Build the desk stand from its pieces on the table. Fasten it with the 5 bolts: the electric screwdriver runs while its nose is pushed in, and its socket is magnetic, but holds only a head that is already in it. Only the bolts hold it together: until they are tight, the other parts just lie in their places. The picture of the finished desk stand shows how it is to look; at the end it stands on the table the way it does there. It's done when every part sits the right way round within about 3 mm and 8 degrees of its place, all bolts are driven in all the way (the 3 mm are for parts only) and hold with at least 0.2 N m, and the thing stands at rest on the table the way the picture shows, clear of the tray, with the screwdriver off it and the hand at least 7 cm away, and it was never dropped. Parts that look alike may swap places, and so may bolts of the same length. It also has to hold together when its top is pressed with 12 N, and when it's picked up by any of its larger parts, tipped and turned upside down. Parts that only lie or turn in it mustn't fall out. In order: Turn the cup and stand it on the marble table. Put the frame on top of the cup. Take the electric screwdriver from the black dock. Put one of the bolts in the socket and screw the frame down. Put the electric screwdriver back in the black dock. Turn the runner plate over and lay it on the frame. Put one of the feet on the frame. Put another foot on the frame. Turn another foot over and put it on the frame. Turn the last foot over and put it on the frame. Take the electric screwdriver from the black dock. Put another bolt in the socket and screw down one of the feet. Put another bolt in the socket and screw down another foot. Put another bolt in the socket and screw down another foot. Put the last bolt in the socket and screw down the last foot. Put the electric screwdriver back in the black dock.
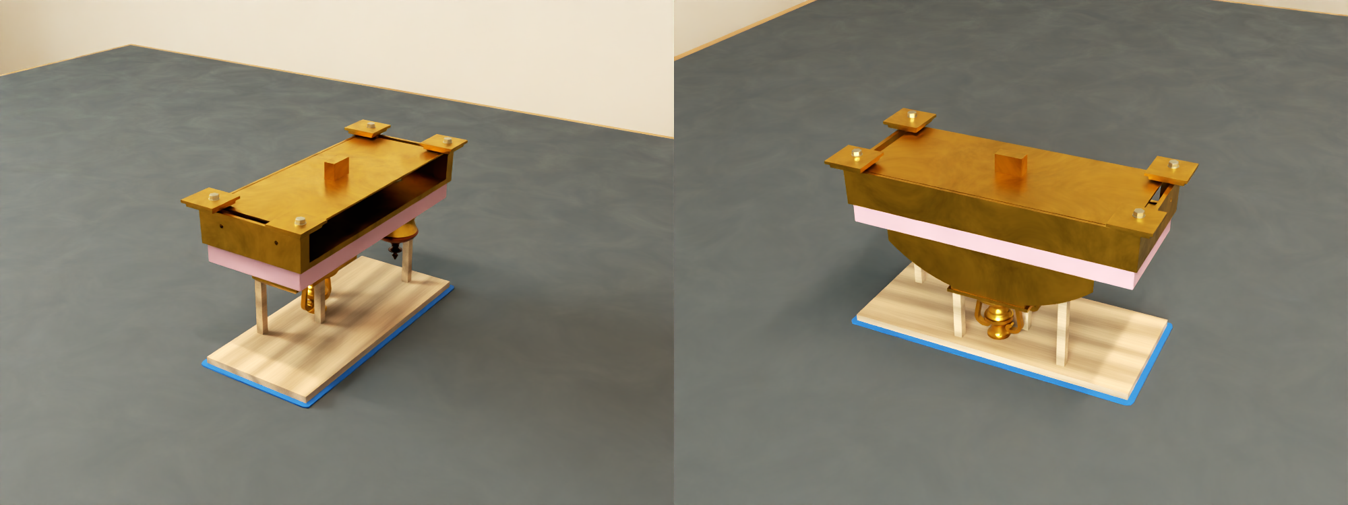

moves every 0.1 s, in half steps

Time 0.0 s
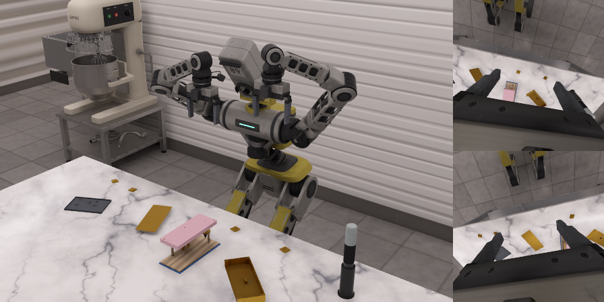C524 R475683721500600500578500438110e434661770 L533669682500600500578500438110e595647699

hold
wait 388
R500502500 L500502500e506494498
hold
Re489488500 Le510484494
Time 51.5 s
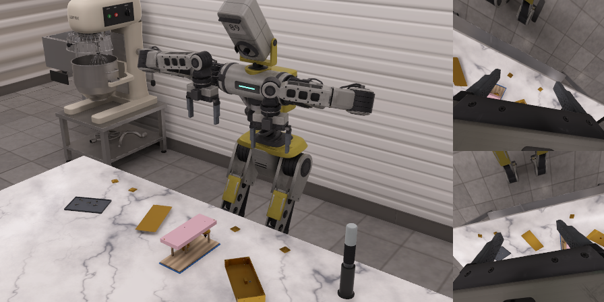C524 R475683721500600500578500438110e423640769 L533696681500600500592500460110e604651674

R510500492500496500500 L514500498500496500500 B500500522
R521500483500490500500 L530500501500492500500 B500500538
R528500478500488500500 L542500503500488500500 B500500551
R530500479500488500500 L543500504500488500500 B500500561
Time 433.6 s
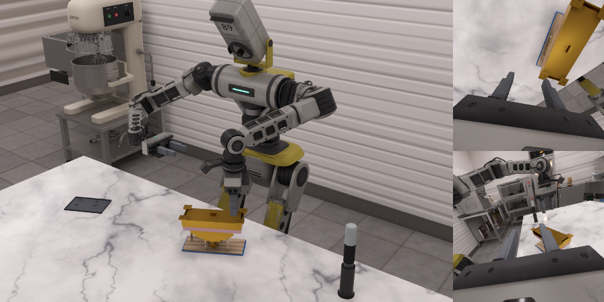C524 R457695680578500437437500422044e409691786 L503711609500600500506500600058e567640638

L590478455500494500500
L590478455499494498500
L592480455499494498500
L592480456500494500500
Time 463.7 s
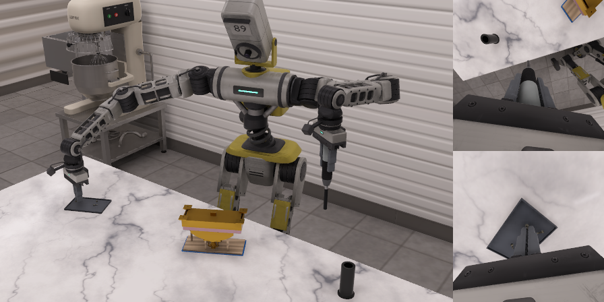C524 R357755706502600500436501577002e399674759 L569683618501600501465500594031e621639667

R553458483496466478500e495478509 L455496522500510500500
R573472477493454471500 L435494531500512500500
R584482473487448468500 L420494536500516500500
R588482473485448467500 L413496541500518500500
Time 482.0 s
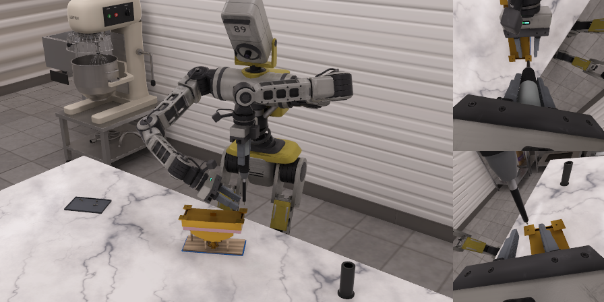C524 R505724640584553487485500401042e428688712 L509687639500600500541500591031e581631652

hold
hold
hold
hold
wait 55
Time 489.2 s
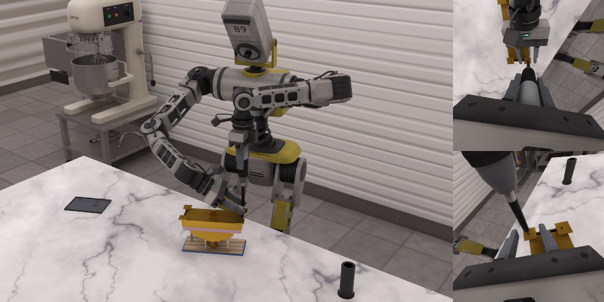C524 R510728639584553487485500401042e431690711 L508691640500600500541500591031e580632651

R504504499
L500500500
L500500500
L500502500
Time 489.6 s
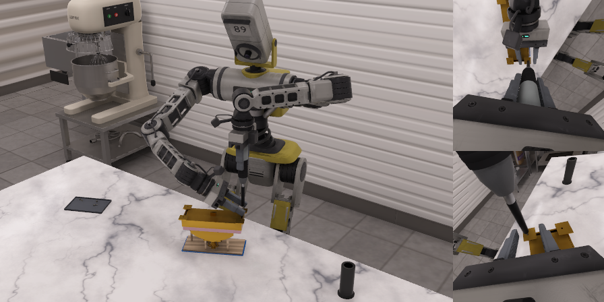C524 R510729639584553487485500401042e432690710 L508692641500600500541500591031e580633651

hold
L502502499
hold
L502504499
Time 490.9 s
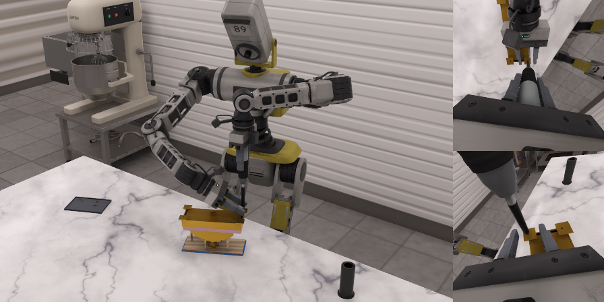C524 R510729639584553487485500401042e432690710 L508692640499600500541501591031e580633651

L500496500
L500494500
hold
L500498500
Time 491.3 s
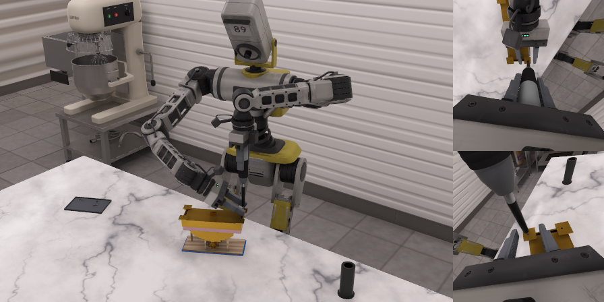C524 R510729639584553487485500401042e432690710 L508692640500600500541500591031e580633651

hold
L502502499
L500502500
hold
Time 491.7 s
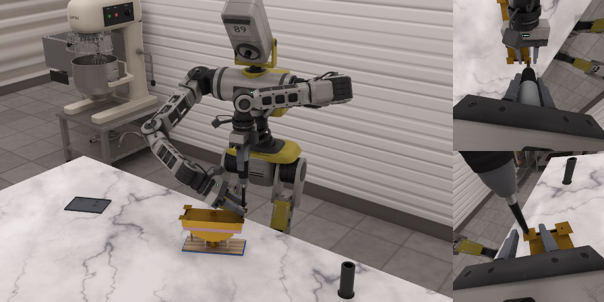C524 R510729639584553487485500401042e432690710 L509692640500600500541500591031e580633651

L499500503
hold
L500500500
hold
hold
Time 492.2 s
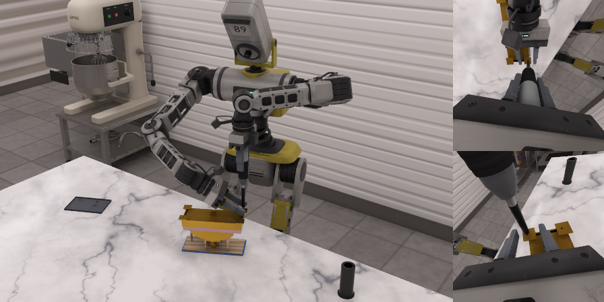C524 R510729639584553487485500401042e432690710 L508693640500600500541500591031e580633651

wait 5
R500500500500500500494
hold
L498500501
hold
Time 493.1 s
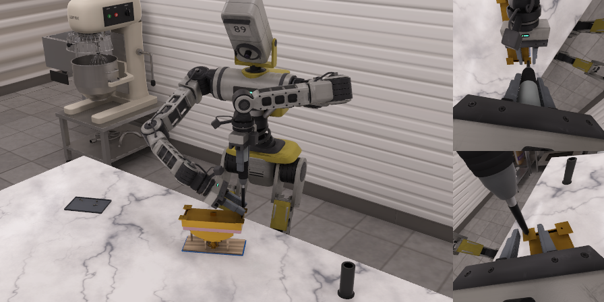C524 R510729639584553487485500401036e432690710 L508693640500600500541500591031e580633651

L500500500
L500502500
hold
L500502500
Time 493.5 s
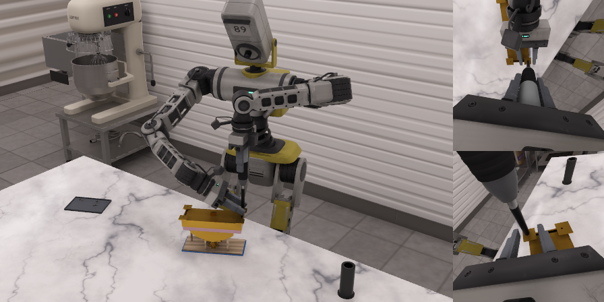C524 R510729639584553487485500401036e432690710 L508693640500600500541500591031e580634651

L501502502
hold
hold
L500500500
R500500500500500500464
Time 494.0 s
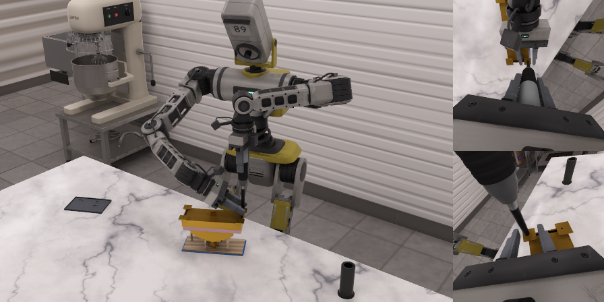C524 R510729639584553487485500401036e432690710 L508694641500600500541501591031e580634651

hold
hold
hold
hold
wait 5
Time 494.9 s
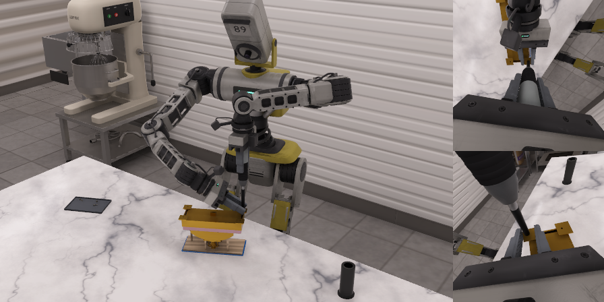C524 R510729639584553487485500401025e432690710 L508694641500600499541501591031e580634651

hold
hold
hold
L500500500
L500504500
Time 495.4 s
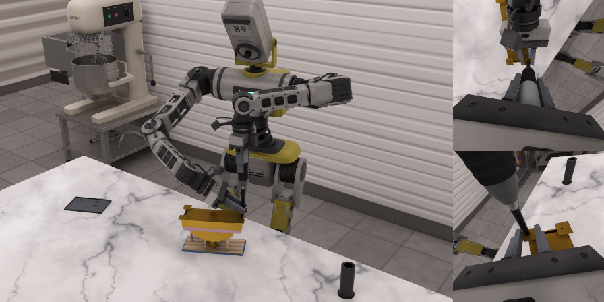C524 R510729639584553487485500401025e432690710 L508694640500600500541501591031e580634651

L500508500
L500510500
L500510500
hold
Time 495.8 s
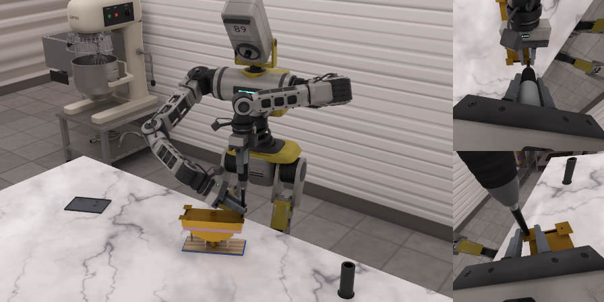C524 R510729639584553487485500401025e432690710 L508695641500600499541501591031e580634651

L500510500
hold
hold
L500510500
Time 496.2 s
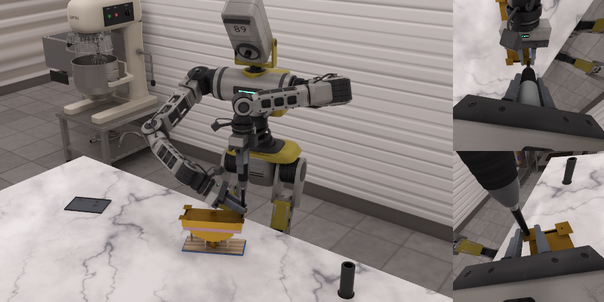C524 R510729639584553487485500401025e432690710 L508695641500600499541501591031e580634651

hold
L500510500
L500510500
hold
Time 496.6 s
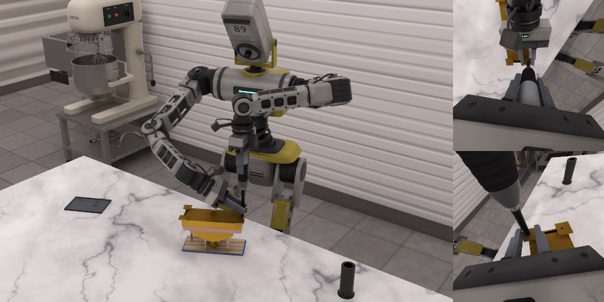C524 R510729639584553487485500401025e432690710 L508695641500600499541501591031e580634651

L500512500
hold
hold
hold
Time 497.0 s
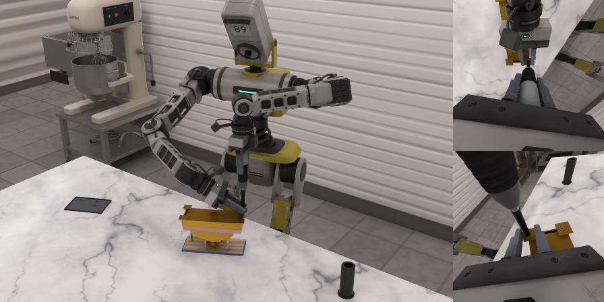C524 R510729639584553487485500401025e432690710 L508695641500600499541501591031e580634651

L500510500
L500512500
hold
hold
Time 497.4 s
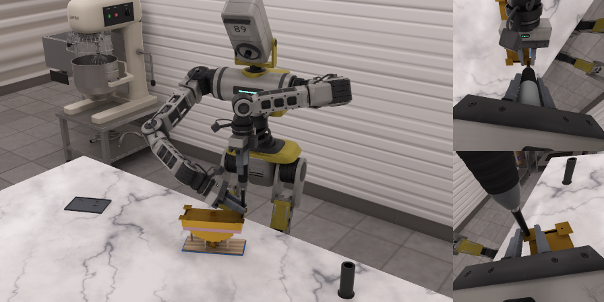C524 R510729639584553487485500401025e432690710 L508696641500600499541501591031e580635651

hold
L500512500
hold
hold
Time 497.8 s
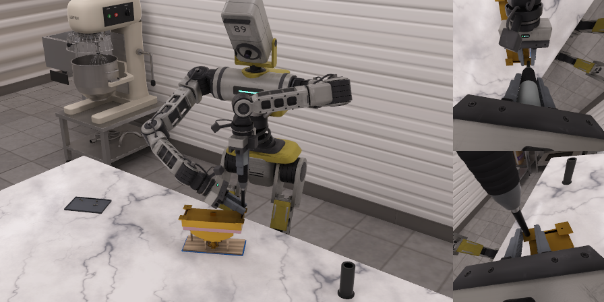C524 R510729639584553487485500401025e432690710 L508696641500600499541501591031e580635651

hold
hold
hold
hold
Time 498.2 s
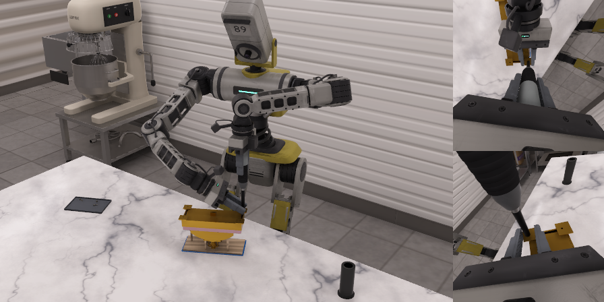C524 R510729639584553487485500401025e432690710 L508696641500600499541501591031e580635651

L500512500
hold
hold
hold
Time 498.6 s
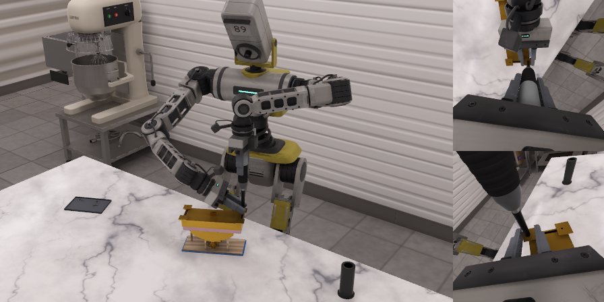C524 R510729639584553487485500401025e432690710 L508696641500600499541501591031e580635650

hold
hold
hold
hold
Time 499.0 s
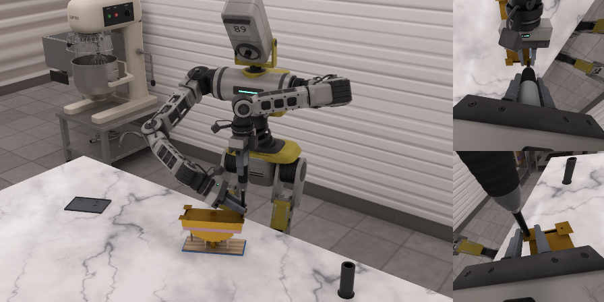C524 R510729639584553487485500401025e432690710 L508696640500600500540501592031e580635650

L501512502
hold
hold
hold
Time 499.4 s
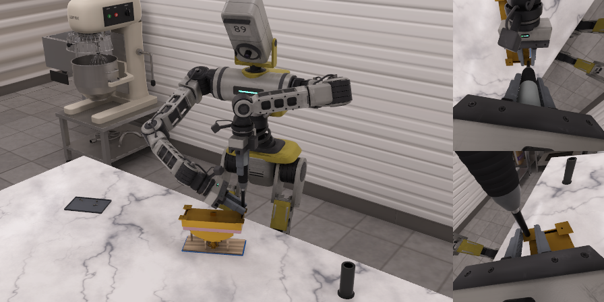C524 R510729639584553487485500401025e432690710 L508696641500600499541501591031e580635650

hold
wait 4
Le503644469
hold
L503512497
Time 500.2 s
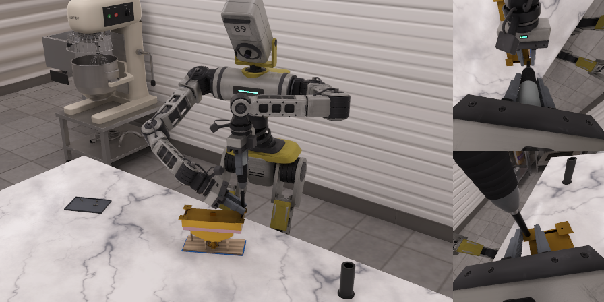C524 R510729639584553487485500401025e432690710 L508696641501600498542502591031e579649647

hold
hold
hold
hold
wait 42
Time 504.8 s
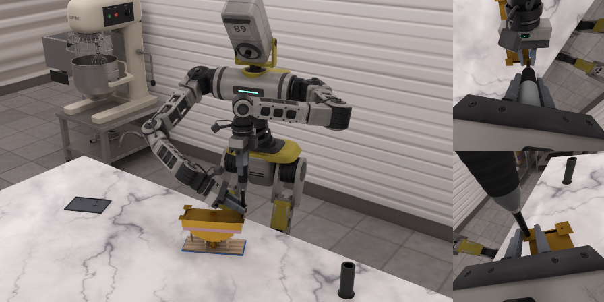C524 R510729639584553487485500401025e432690710 L508696641500600499541501591031e579652647

R500500500500500500517
hold
hold
hold
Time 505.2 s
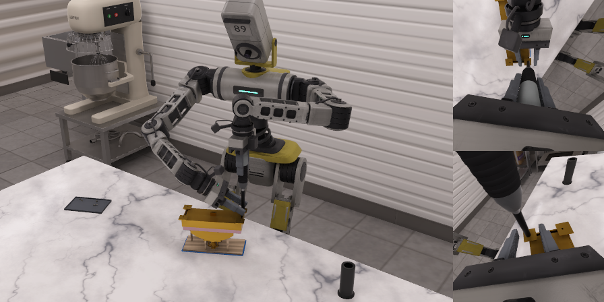C524 R510729639584553487485500401042e432690710 L508696641500600499541501591031e579652647

R497500499 L500510500
R494494500 L500506500
R487486501 L498502501
R482478503 L501500502
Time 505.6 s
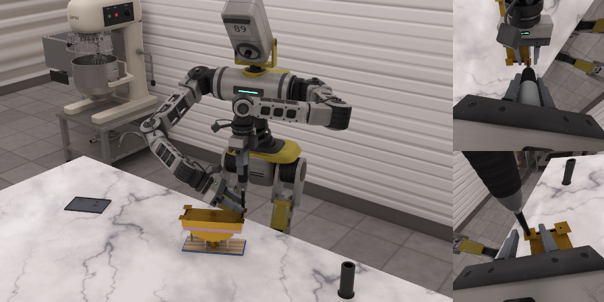C524 R508727639584553487485500401042e431689711 L508696641500600499541501591031e579652647

R476472505503502501500 L501496502
R471468509508504503500 L501484502
R460472518517510504500 L503474501
R438482533527518509500 L514466498
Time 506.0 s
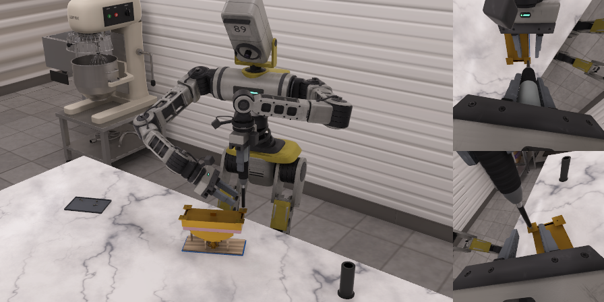C524 R501720643582556487479508403042e425685713 L509692641500600500541500591031e580651647

R419490541535524512470e442454538 L532468494
R413492541538526513500 L558470488
R413492541539528512500 L571472484
R413496546538530513500 L567476484
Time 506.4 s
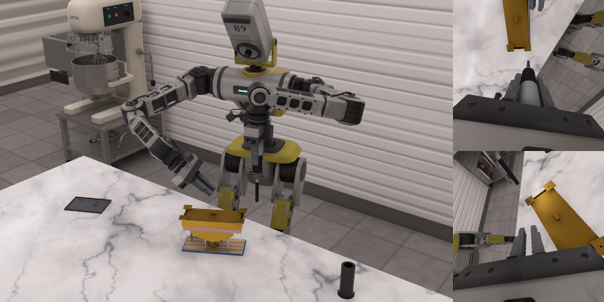C524 R482719652573567488458531415012e413675722 L521686638499600500541501591031e589649649

R411498547536532514500 L553480487
R409502547536532514500 L536486492
R408504545536532514500 L522492496
R408506545533534513500 L512496497
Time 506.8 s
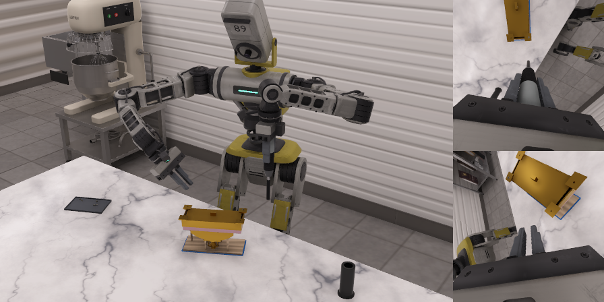C524 R462719662563577490435545439012e405668734 L528684636499600500541500591031e596649651

R408504545531536513500 L506496498
R411502547530536516500e479468549 L504498499
R411500547528538517500 L502498499
R410500545527538515500
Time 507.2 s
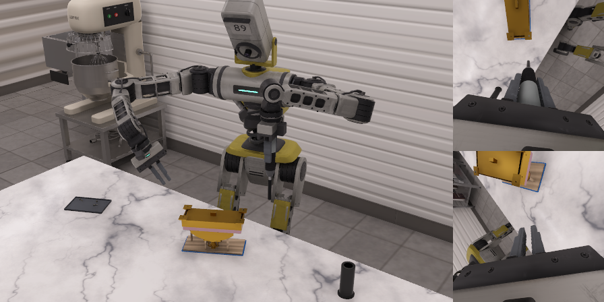C524 R442719672551585492417547471012e400662745 L529683636499600500541500591031e597648651

R409502543525538514500
R408504544526540516500
R406504544524542516500
R408504544521542515500
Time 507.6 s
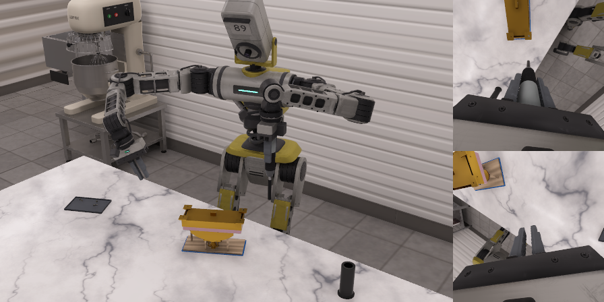C524 R422720681539592494408540506012e397660755 L529684636500600500541500591031e597648651

R408504544519542516500
R408506544520542518500
R410512545518544519500
R413528546516546517500
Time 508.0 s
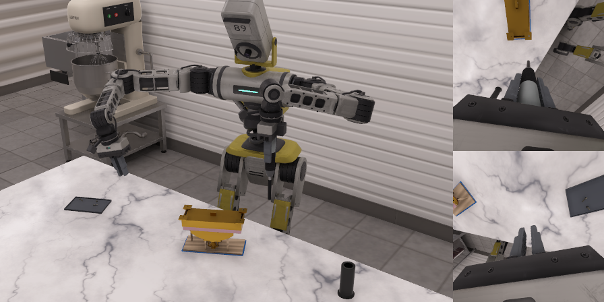C524 R402722691526597496412525541012e397658763 L529684636500600500541500591031e597648651

R416542544514546518500
R423556539512546519500
R428564535511546517500e499504509
R428566535509546518500
